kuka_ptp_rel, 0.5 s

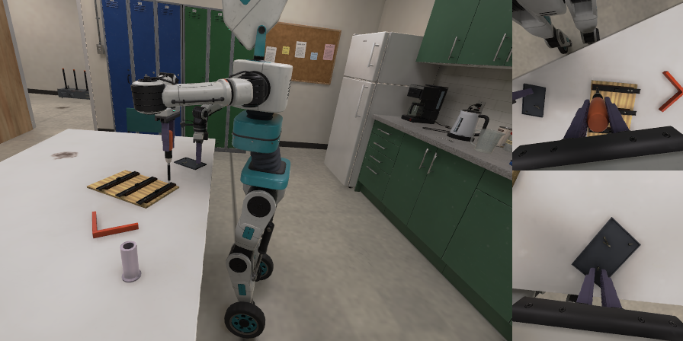R joints 61 40 -92 112 -119 80 61, 365 -148 30, 1 0 -100, 24 -97 0, 14. L joints 83 42 -86 118 85 -93 77, 386 148 197, 0 1 -100, -2 100 1, 35. Torso joints 409. Base. Camera -106 1123 578, 11 -91 -40, -98 -16 11

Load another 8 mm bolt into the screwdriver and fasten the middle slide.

R: PTP_REL {A1 0.92, A2 0.26, A3 -1.35, A4 0.48, A5 0.42, A6 -0.88, A7 0.50}
R: GRIP(9.9)
L: PTP_REL {A1 0.04, A2 0.02, A3 0.03, A4 0.06, A5 0.04, A6 -0.03, A7 0.04}
L: GRIP(25.2)
